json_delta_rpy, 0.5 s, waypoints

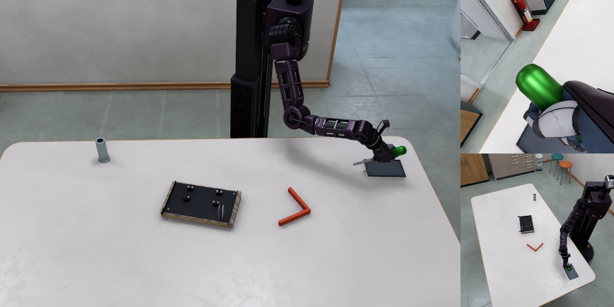R 583 -248 100, 35 80 -49, 62 -59 -52, 0, tips 29 54 86, 17 31 57, 5 30 57, -8 27 54, -18 26 52. Base. Camera 568 -1790 1328, -30 69 -66, 91 41 1

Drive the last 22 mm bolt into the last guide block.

{"arm": {"position": {"x": 55.6, "y": 56.5, "z": -30.5}, "rotation": {"roll": -6.8, "pitch": 4.6, "yaw": 10.4}, "thumb": {"thumb_x": -0.7, "thumb_y": 1.4, "thumb_z": -1.6}, "index": {"index_x": 0.7, "index_y": 7.9, "index_z": -11.2}, "middle": {"middle_x": -0.9, "middle_y": 10.1, "middle_z": -7.8}, "ring": {"ring_x": -1.2, "ring_y": 9.3, "ring_z": -7.7}, "little": {"little_x": 0.2, "little_y": 7.9, "little_z": -11.1}}, "base": {"forward": 0.0, "left": 0.2, "turn_left": 0.0}}
